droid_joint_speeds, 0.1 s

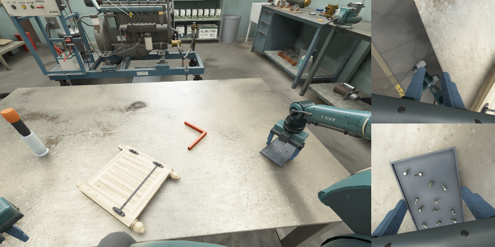R joints 56 72 -81 66 -91 65 65, 417 -571 21, 0 -1 -100, -95 -31 0, 96. L joints 93 72 -115 122 -101 71 91, 352 310 106, -1 0 -100, 64 -77 0, 30. Torso joints 404. Base. Head -20 41. Camera 109 -30 580, 71 -26 -66, -34 -94 0

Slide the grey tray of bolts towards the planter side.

[-0.06, 0.17, -0.03, 0.67, -0.21, -0.07, 0.56, 0.22, 0.00, 0.00, 0.00, 0.00, 0.00, 0.00, 0.00, 0.73, 0.000, 0.000, 0.000, 0.00, 0.00, 0.00]
